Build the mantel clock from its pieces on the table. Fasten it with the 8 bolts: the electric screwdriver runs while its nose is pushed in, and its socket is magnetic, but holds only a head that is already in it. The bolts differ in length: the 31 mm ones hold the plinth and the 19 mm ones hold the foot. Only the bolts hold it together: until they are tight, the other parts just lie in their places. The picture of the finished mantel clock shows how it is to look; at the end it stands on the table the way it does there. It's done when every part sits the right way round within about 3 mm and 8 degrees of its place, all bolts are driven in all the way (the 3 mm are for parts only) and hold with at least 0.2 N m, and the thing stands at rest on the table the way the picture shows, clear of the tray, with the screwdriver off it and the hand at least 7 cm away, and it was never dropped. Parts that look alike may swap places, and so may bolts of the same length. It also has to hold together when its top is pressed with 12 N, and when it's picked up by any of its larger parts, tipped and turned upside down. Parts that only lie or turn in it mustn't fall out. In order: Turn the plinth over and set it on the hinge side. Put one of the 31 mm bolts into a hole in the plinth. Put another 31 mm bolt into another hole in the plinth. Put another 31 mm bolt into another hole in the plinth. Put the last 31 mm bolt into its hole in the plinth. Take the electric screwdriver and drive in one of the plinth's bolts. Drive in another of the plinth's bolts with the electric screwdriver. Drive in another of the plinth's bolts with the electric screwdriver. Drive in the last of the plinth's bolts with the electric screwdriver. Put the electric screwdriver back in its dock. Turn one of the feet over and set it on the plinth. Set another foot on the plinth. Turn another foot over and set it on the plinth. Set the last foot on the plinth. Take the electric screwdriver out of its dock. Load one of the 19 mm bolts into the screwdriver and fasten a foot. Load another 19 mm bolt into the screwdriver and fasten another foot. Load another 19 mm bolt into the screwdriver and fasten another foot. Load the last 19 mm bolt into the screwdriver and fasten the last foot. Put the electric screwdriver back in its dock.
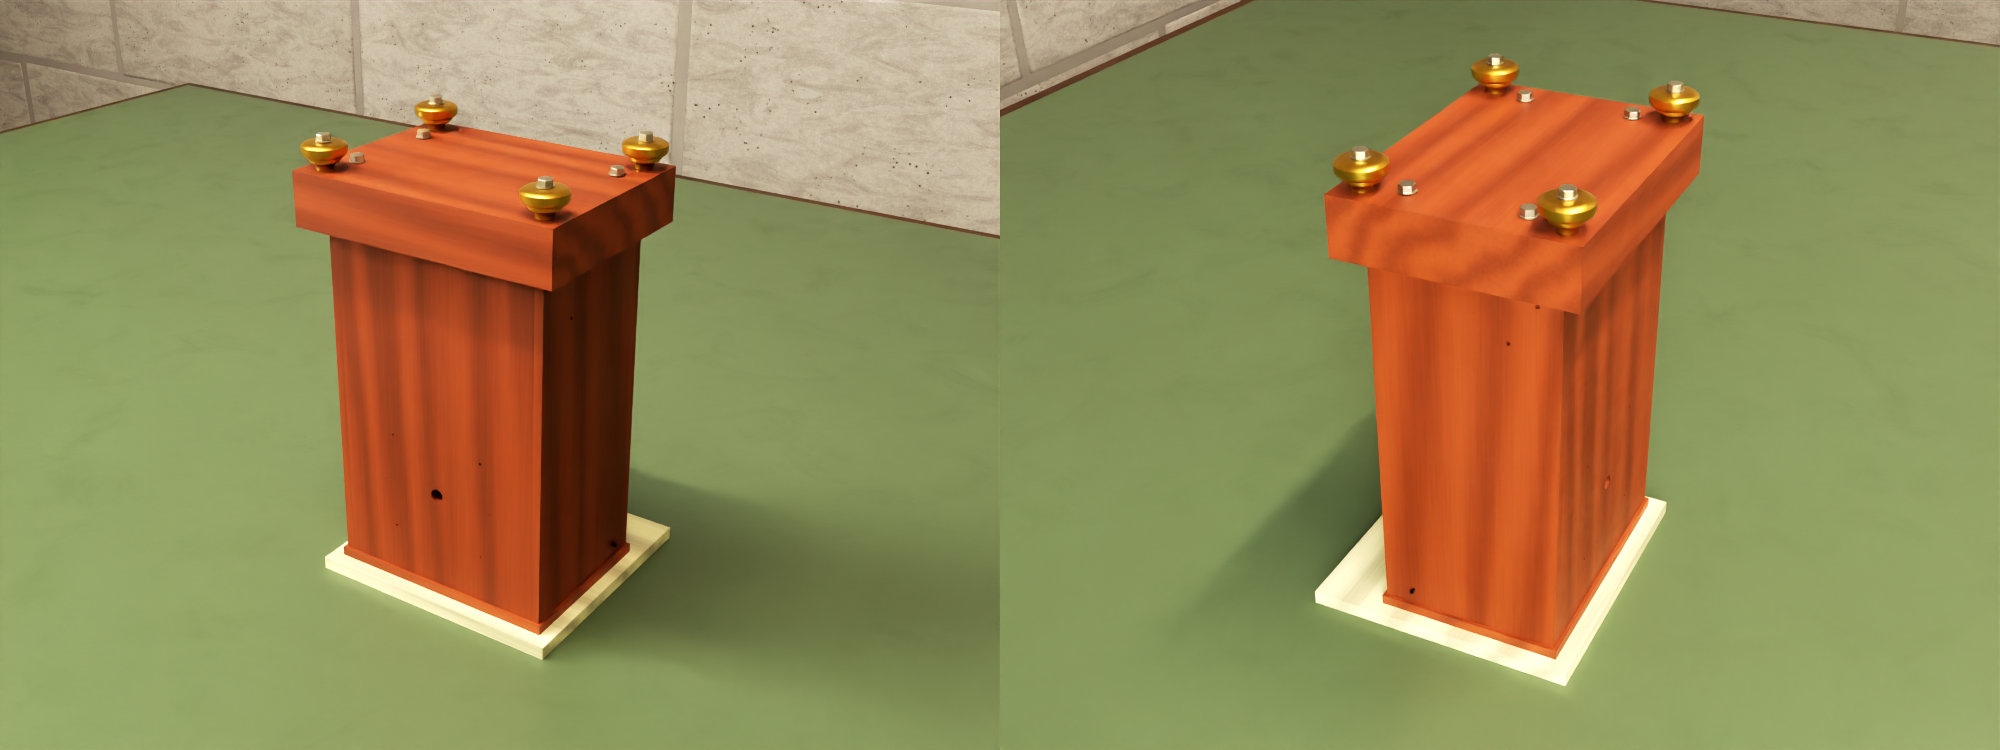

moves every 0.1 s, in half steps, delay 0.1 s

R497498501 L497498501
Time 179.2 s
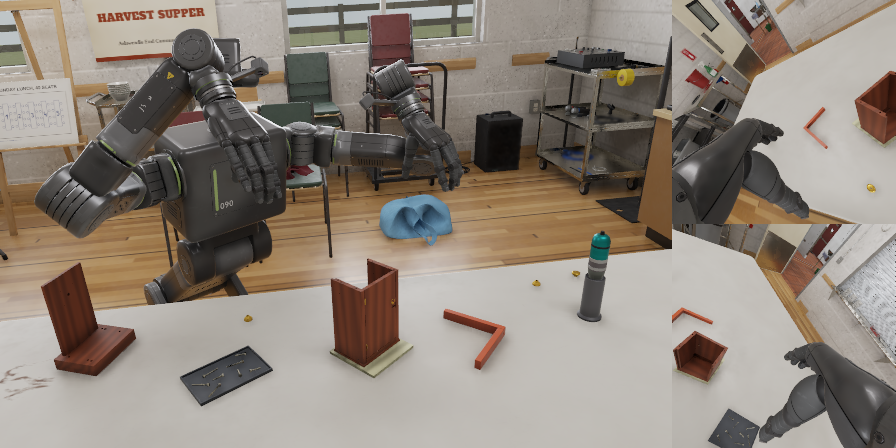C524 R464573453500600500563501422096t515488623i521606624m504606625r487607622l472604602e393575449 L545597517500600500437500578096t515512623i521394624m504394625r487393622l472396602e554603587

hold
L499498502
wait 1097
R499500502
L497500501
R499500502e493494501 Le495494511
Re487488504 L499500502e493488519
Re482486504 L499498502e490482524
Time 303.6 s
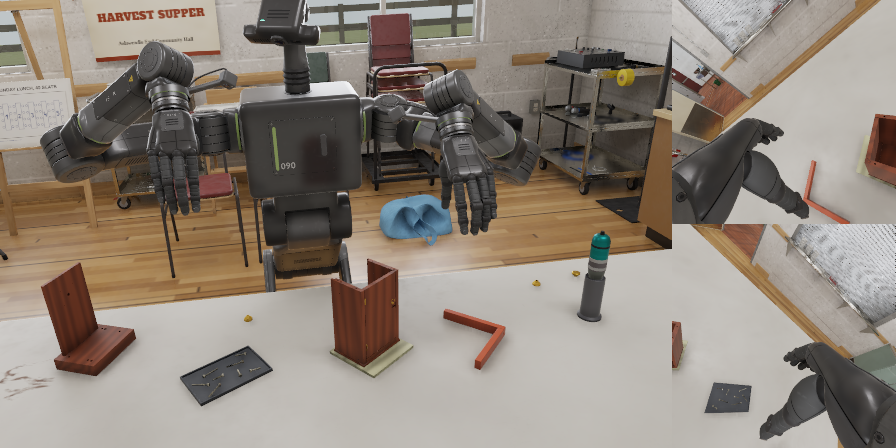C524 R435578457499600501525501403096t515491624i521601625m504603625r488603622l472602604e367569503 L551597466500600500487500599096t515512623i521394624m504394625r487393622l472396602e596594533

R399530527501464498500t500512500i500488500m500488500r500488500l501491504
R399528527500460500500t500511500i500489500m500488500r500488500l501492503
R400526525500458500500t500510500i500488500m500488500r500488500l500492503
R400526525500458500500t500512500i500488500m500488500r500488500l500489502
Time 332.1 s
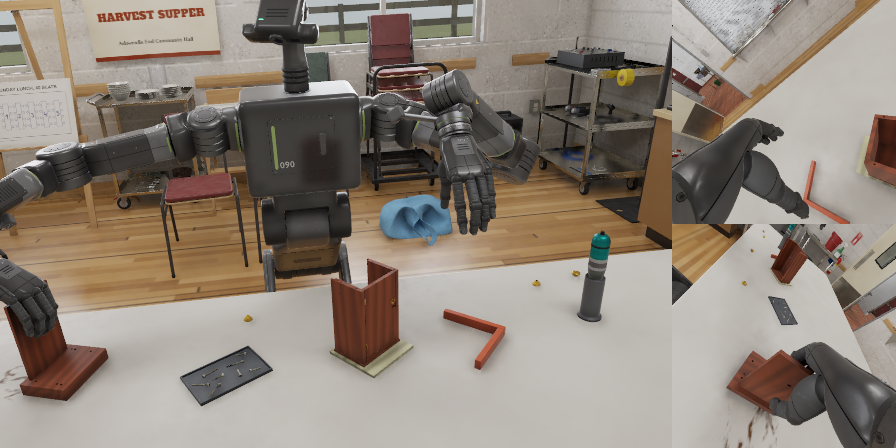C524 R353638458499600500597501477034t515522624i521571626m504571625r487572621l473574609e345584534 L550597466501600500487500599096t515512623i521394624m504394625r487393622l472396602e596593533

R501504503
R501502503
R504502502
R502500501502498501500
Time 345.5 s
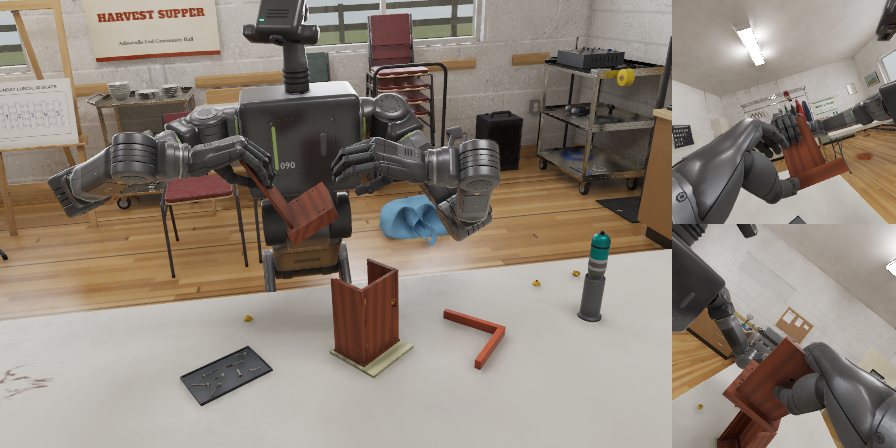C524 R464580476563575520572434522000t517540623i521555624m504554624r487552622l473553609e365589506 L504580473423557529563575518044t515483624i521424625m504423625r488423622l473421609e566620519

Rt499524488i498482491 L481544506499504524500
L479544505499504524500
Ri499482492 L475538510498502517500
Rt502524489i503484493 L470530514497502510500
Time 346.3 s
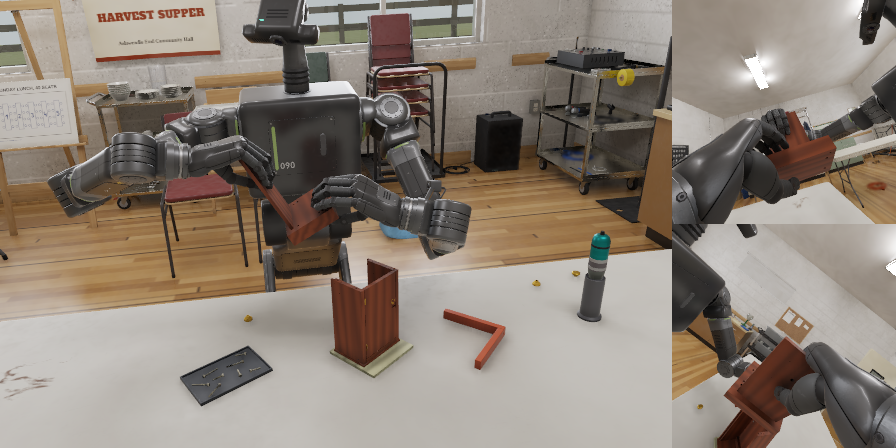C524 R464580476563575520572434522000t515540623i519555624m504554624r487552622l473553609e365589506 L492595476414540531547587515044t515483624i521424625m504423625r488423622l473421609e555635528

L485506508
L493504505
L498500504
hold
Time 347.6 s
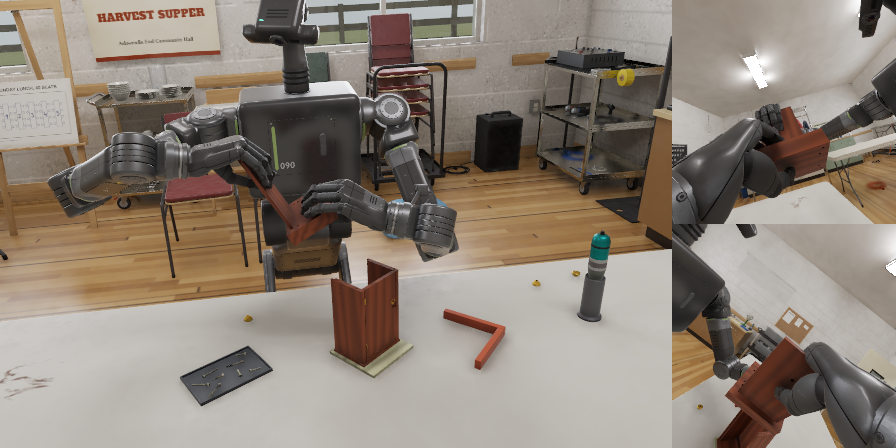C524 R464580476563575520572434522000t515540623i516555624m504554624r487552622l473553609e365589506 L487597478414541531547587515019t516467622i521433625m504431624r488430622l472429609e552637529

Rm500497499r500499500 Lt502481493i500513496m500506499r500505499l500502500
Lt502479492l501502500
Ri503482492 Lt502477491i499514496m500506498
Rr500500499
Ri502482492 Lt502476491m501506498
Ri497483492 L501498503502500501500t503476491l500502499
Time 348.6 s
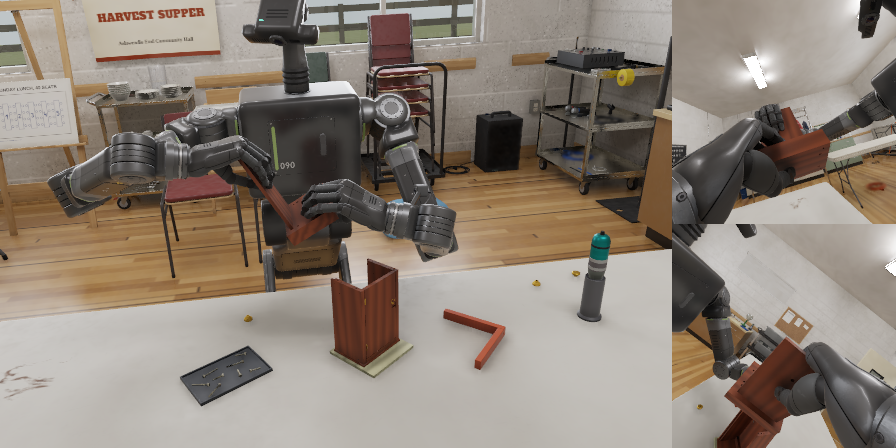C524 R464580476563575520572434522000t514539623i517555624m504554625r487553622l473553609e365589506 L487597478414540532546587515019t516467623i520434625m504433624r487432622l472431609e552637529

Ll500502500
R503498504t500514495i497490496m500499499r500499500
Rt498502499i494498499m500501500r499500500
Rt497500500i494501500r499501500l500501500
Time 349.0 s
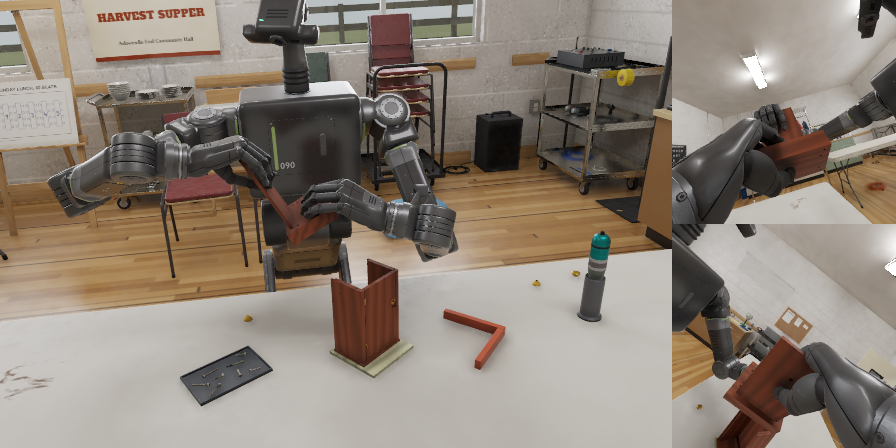C524 R464580476563575520572434522001t517539623i525555625m504554624r488552622l473553609e365589506 L487597478414540532546587515019t516468623i521435625m505433624r487432622l472431609e552637529

Rt499499499i497502499m500502500r500502500l500502500
Rt500499499i499502499m500503500r500503500l500503500 Lr501504499
Rt500499499i500503500m500503500r500504500l500504500
Rt500492501i500509501m500509501r501507499l499511500 Ll500502500
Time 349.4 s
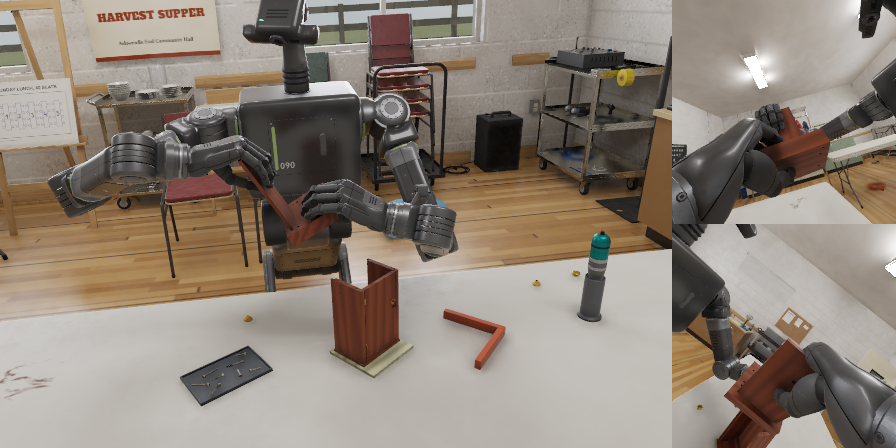C524 R464580476563575520571434522006t514536623i519557624m504556624r487554622l473555609e365589506 L487597478414540532546587515019t516468623i520434625m505433624r487433622l472432609e552637529

Rt501489501i501509501m500510501r501512500l500509500 Lr500503499l501503500
Rt501489501r500511500l499511500
Rt501495501l500507500 Lt501476490
Rt500500501i501501500r500503500 Ll500502500
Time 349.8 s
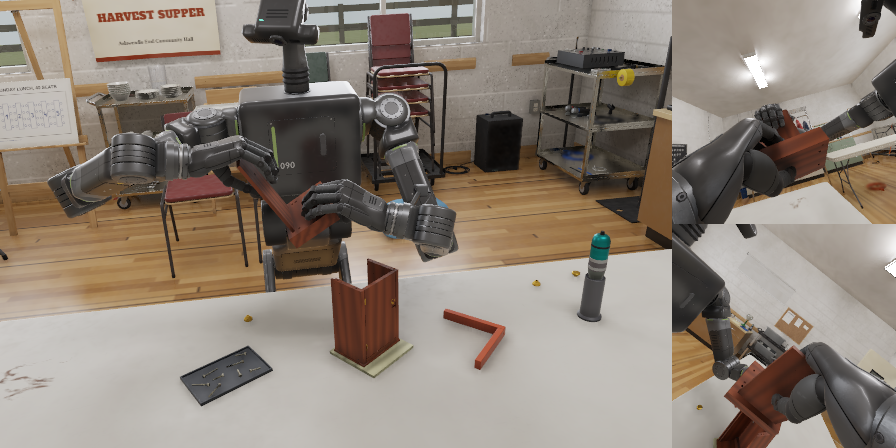C524 R464580476563575520571434522025t515526624i520566625m504566625r488565621l473566609e365589506 L487597478414540532546587515019t517467623i520434625m505434624r488434621l473434609e552637529

hold
Lt500476490
Ll500501500
hold
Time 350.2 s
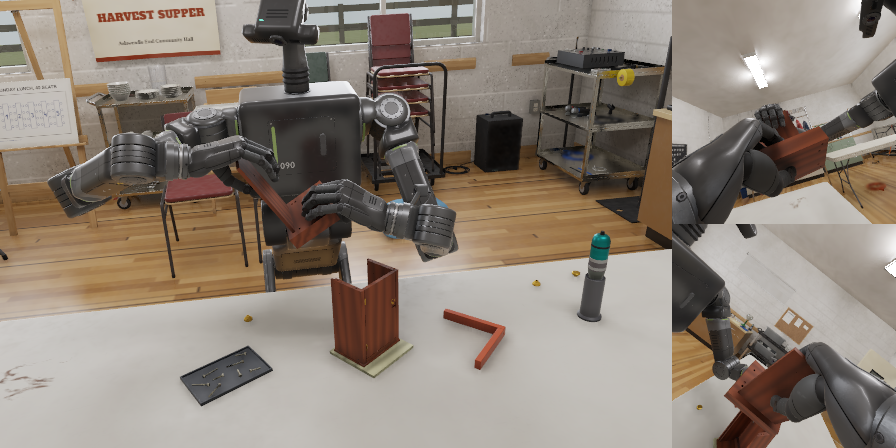C524 R464580476563575520571434522026t515526625i521567625m504567625r488568621l473570609e365589506 L487597478414540532547587515018t517467623i520434625m505434624r488434621l472435610e552637529

hold
Ll500500499
hold
Lm499505499l500501500
Lt499476490
Lm500505499l501501500
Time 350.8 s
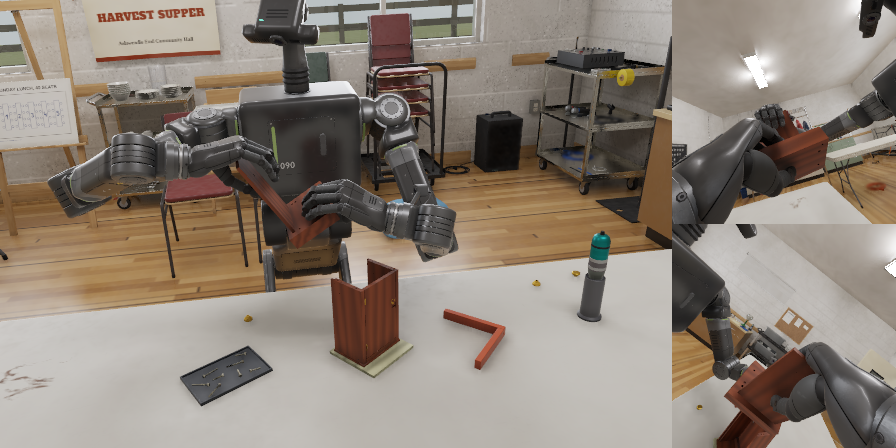C524 R464580476563575520571434522026t515526625i521567625m504567625r488568621l473570609e365589506 L487597478414540532547587515018t517467623i520434625m504434624r488434621l472435609e552637529

Li501515495
hold
hold
Lr500501500l500501500
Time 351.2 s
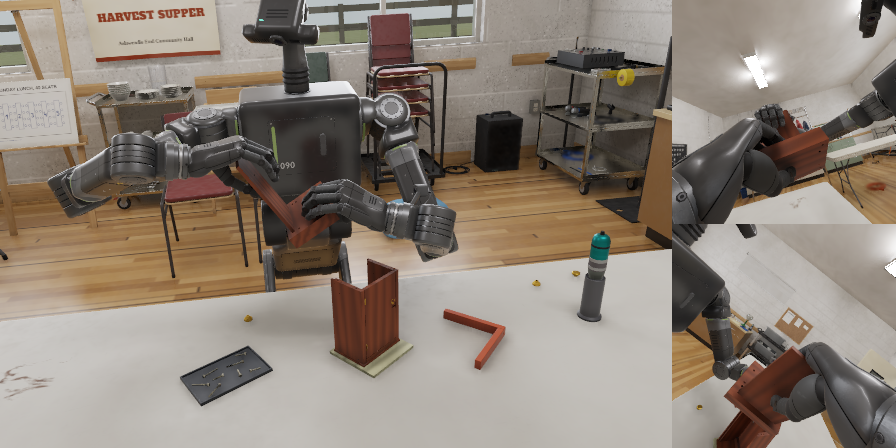C524 R464580476563575520571434522026t515526625i521567625m504567625r488568621l473570609e365589506 L487597478414540532547587515018t516467623i522434625m504434625r488434621l473434609e552637529

Li499514496
Lr500502500
hold
Ll500502500
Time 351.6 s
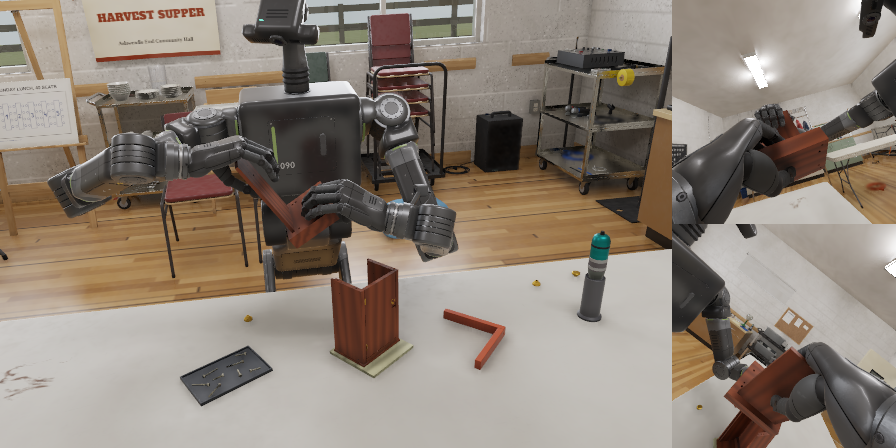C524 R464580476563575520571434522026t515526625i521567625m504567625r488568621l473570609e365589506 L487597478414540532547587515019t516467623i521434625m504434625r488434622l472434610e552637529

Lt499476490
Lr500503499
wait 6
Li500515495
hold
Ll501501499
hold
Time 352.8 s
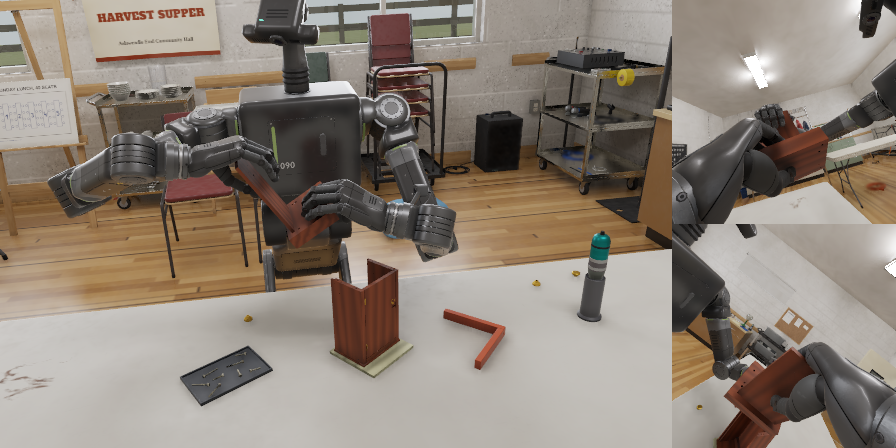C524 R464580476563575520571434522026t515526625i521567625m504567625r488568621l473570609e365589506 L487597478414540532547587515018t516467623i521434625m504434625r487434621l472435610e552637529

Lr501502500
hold
Ll500501500
Lr500503499
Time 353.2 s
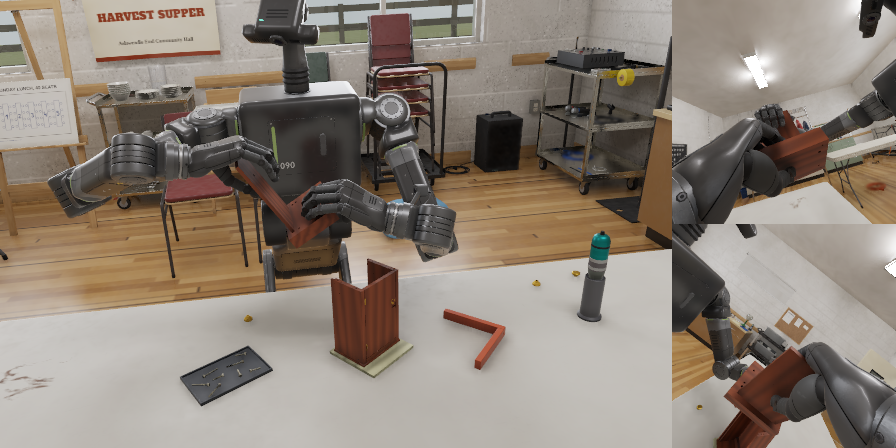C524 R464580476563575520571434522026t515526625i521567625m504567625r488568621l473570609e365589506 L487597478414540532547587515018t516467623i522434625m504434625r488434622l473434609e552637529

hold
Lt499476490
hold
Lm500506498
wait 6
R499496502 L504496502
R496492500 L506494501
R487480498 L512494499
R475464496e501498498 L515492497
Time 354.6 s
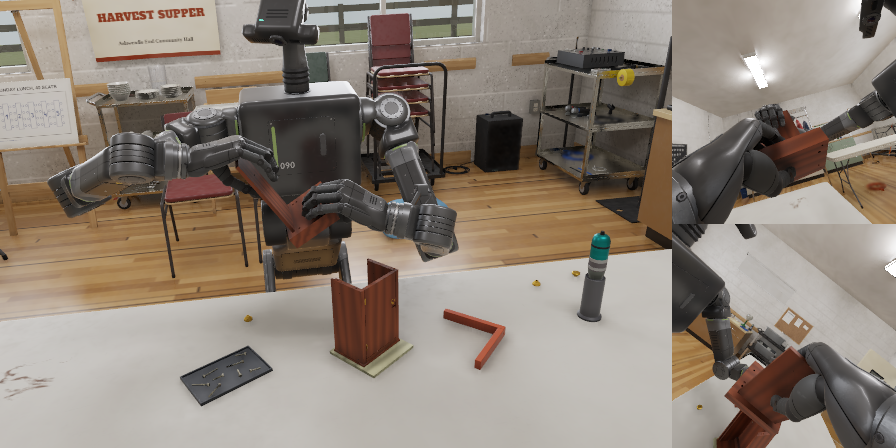C524 R464580476563575520571434522026t515526625i521567625m504567625r488568621l473570609e365589506 L487597478414540532546587515018t516467623i522434625m504434625r488434622l472434609e553637529

R463452493 L515490497
R454444490 L512492499
R452442489e502486496 L509494500
R458448490
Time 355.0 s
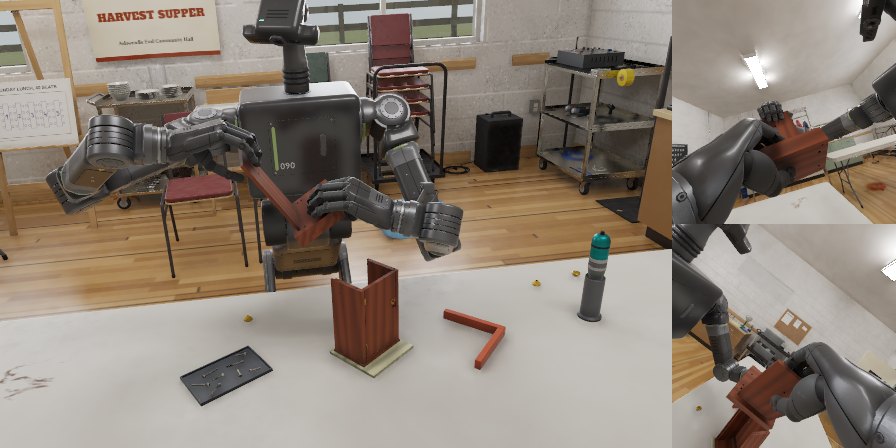C524 R456570474563575520571434522026t515526625i521568625m504567625r488568621l473570609e365587506 L490596477414540532547587515018t516467623i522434625m504434625r488434622l472434609e554636528

R470462493 Li499515495
R483474498
R493486501 Lt499476490
hold
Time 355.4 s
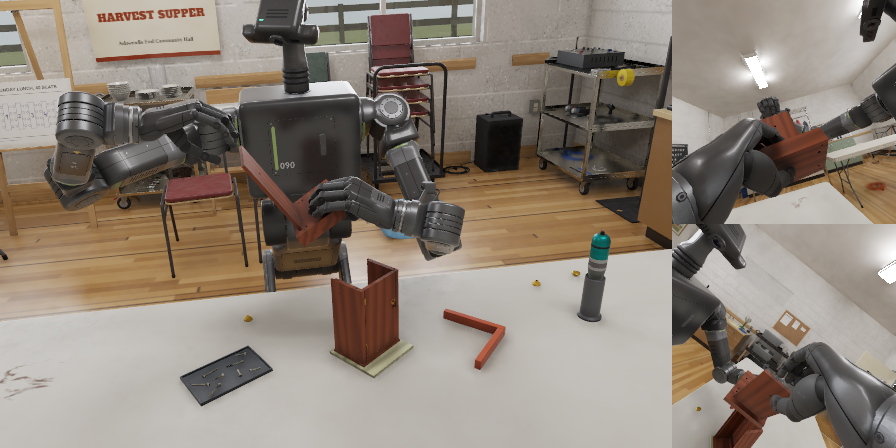C524 R448562472563575520571434522026t515526625i521568625m504567625r488568621l473570609e365585506 L490595477414540532547587515018t516467623i521434625m504434625r488434622l472434609e554636528

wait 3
Lm501506497
Lr500502500
hold
Lm500506498
Lr500503499
hold
hold
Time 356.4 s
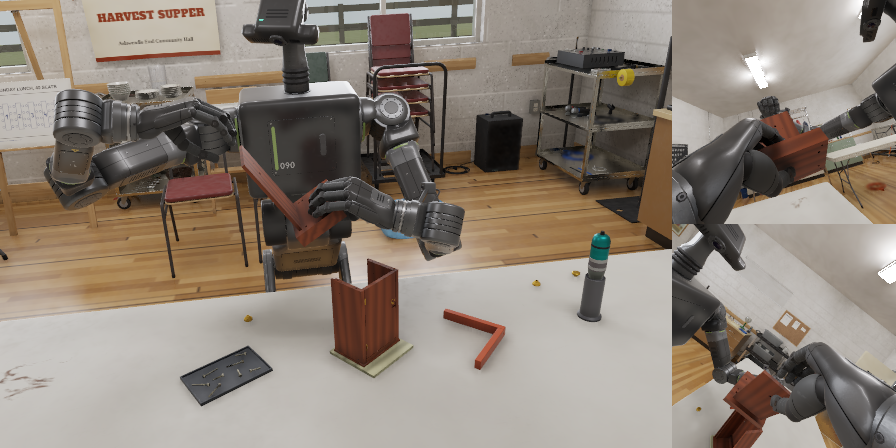C524 R448562471563575520571434522026t515526625i521568625m504567625r488568621l473570609e365584505 L490595477414540532547587515018t516467623i521434625m504434624r487434622l472434609e554636528

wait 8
R501496503
R497492501501502503500
R492484498502504505500 Ll500501500
R481474493503506511500
R472474488506508514500
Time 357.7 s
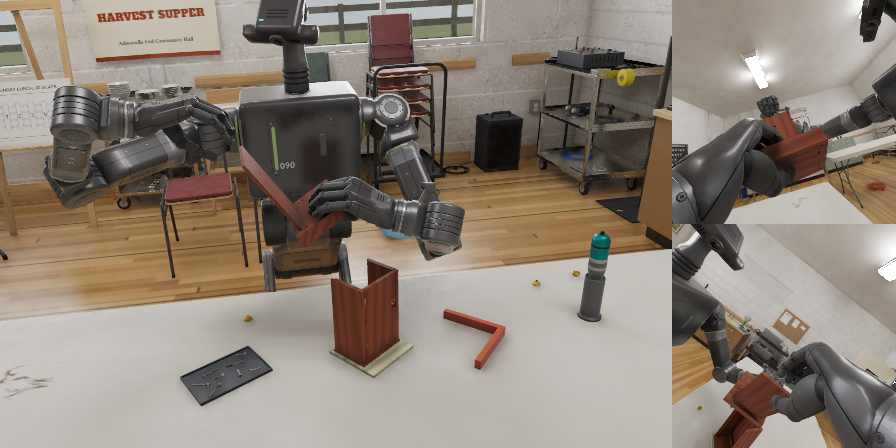C524 R447560471562576520573435520026t515526625i521568625m504567625r488568621l473570609e365583505 L490595477414540532547587515018t516467623i521434625m504434624r487434622l472434609e554636528

R477492484506512514500 Lr501503499
R489522483508516520500
R506556485511524531500
R520578488514532539500
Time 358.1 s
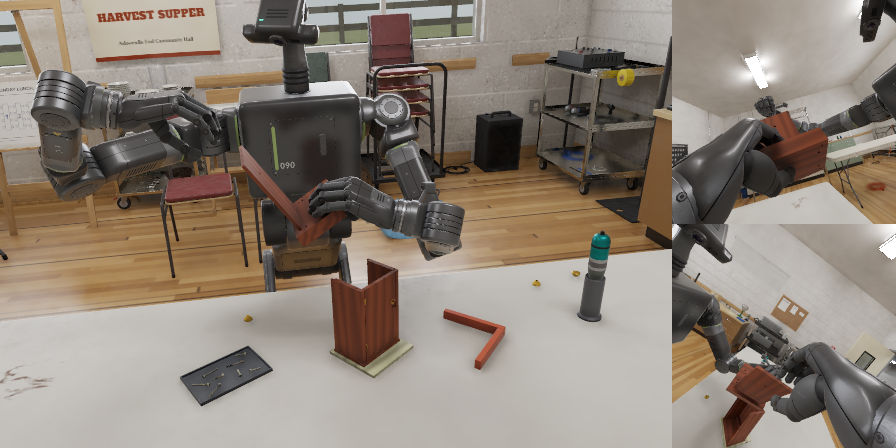C524 R442560467555582519581443511026t515526625i521568625m504567625r488568621l473570609e364579506 L490595477414540532547587515018t516467623i521434625m504434624r488434622l472434609e554636528

R529586492516538540500
R530584495514542539500 Ll501501500
R530584498512544538500
R530584499510546534500
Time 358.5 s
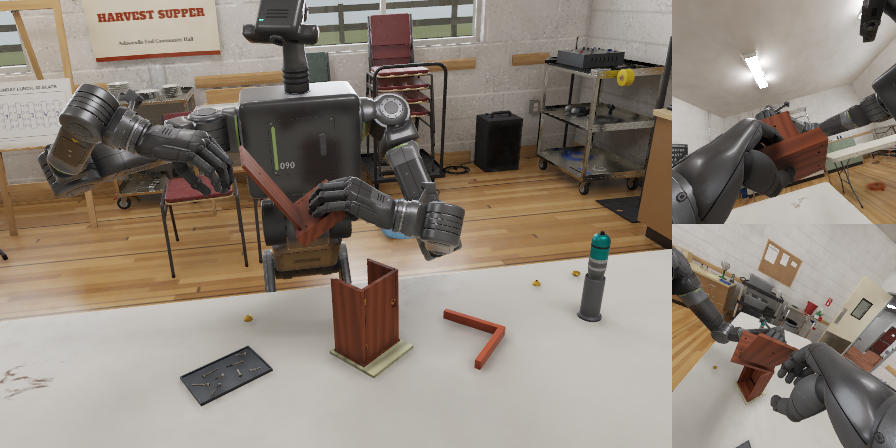C524 R446579464534592517593469482026t515526625i521568625m504567625r488568621l473570609e362579508 L490595477414540532547587515018t516467623i521434625m504434624r488434622l472434609e554636528

R529586501507548530500e492492507
R527588505507548526500 Ll500501500
R524584506505540521500
R519572507502532514500
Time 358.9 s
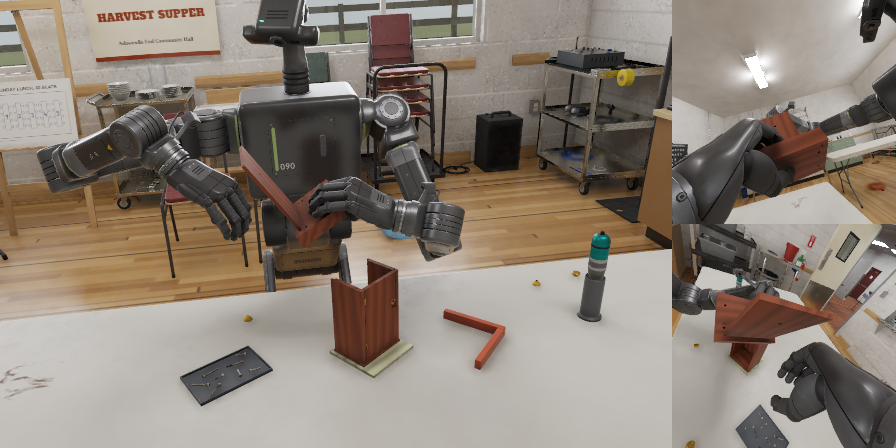C524 R451598464517597515585493448026t515526625i521568625m504567625r488568621l473570609e360578509 L490596477414540532547587516018t516467623i521434625m504434624r488434622l472434609e554636528

R514556507502522510500
R510538507502514505500
R505522507501508503500
R503512504499504502500
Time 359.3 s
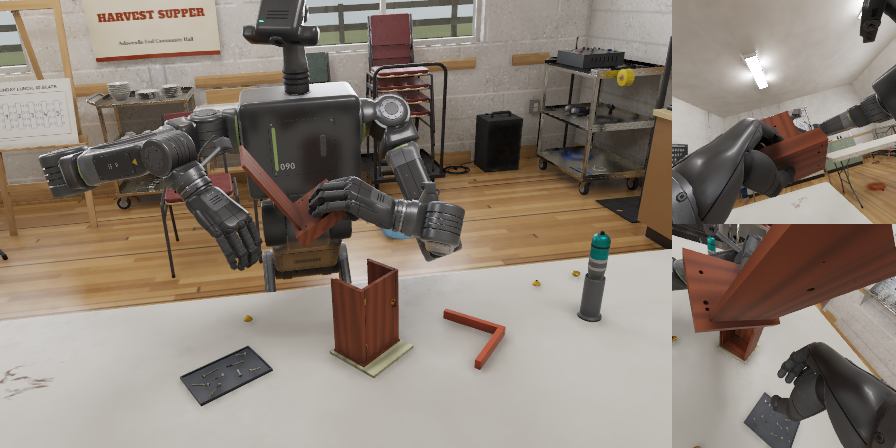C524 R454612465512598515575501433026t515526625i521568625m504567625r488568621l473570609e361580509 L490595477414540532547587515018t516467623i521434625m504434624r488434622l472434609e554636528

R501504503
Lt500475490
hold
hold
hold
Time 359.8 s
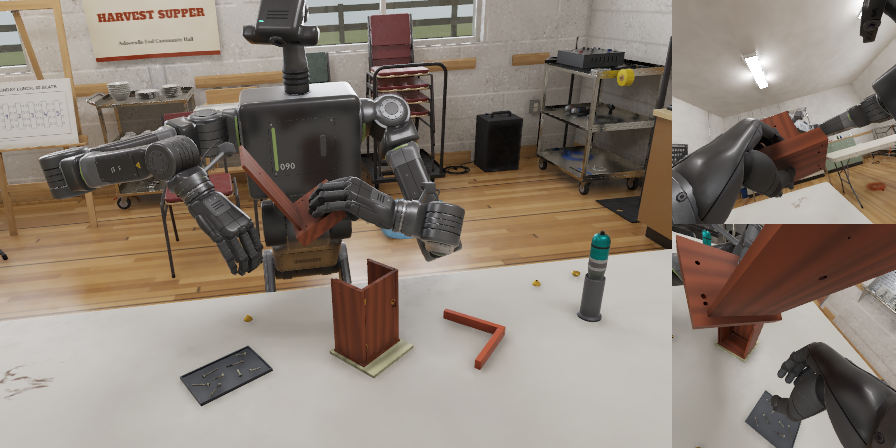C524 R454613465512598514574501433026t515526625i521568625m504567625r488568621l473570609e361581509 L490595477414540532547587515018t516467623i521434625m504434624r488434622l472434609e554636528

hold
hold
Lr500502499
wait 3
Lr500502500
L503496504
L505492503504498500500
L509490500513496497500r500503499
L515484497526496493500
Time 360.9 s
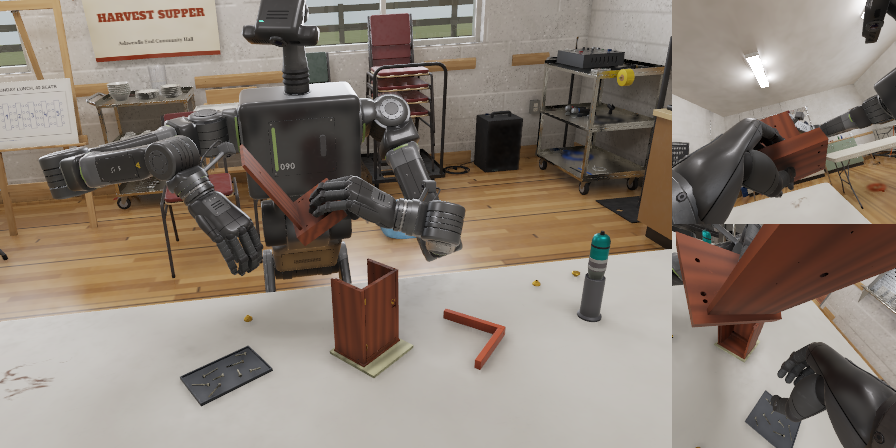C524 R454613465512598514574501433026t515526625i521568625m504567625r488568621l473570609e361581509 L491595477414540532547587518018t515467623i521434625m504434625r488434622l472434609e554636528

L519478494537494490500
L521476495544490489500e544482507
L520478497548490486500
L520480497548490486500
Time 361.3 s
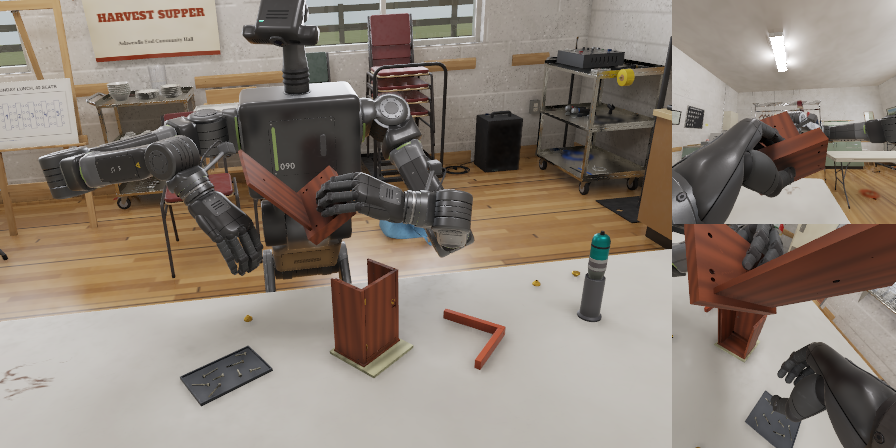C524 R454613465512598514574501433026t515526625i521568625m504567625r488568621l473570609e361580509 L495590475415536539552571547018t515467623i521434625m504434624r487434622l472434609e563633529

L517484497548490486500
L515484497548490489500
L513482497548490489500
L513482497548490486500t501475490
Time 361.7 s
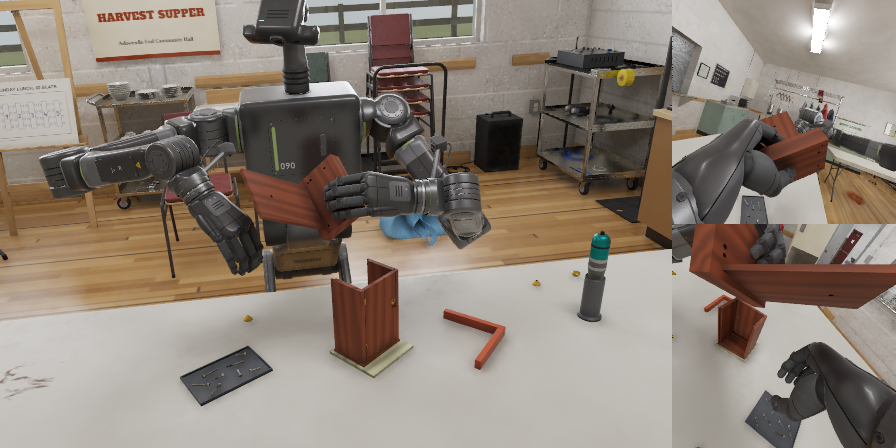C524 R454613465512598514574501433026t515526625i521568625m504567625r488568621l473570609e361580509 L498588474415530544553548570018t515467623i521434625m504434624r487434622l472434609e570630531

L514484498548490486500
L515484497548490486500
L514484498547492488500
L513482500547492488500
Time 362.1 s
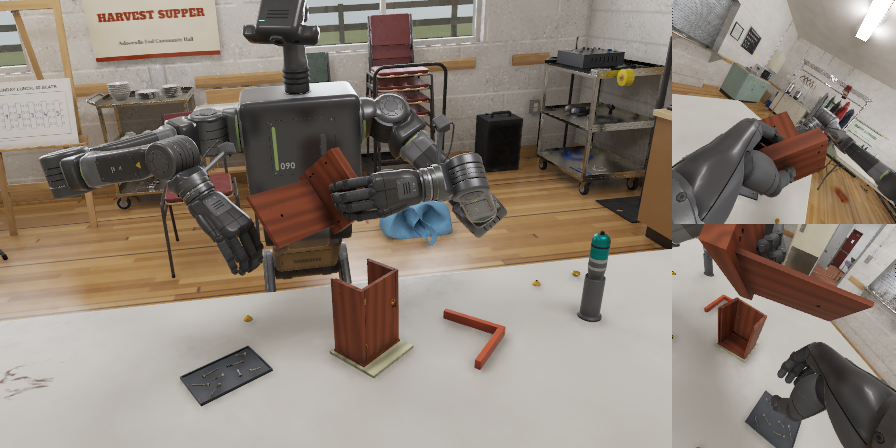C524 R454613465512598514574501433026t515526625i521568625m504567625r488568621l473570609e361580509 L500585474415522547551514585018t515467623i521434625m504434624r487434622l472434609e578623531

R501498503 L512484499549490487500
L512484499548490486500
L513484500548490486500
L513484500548490486500i499516495
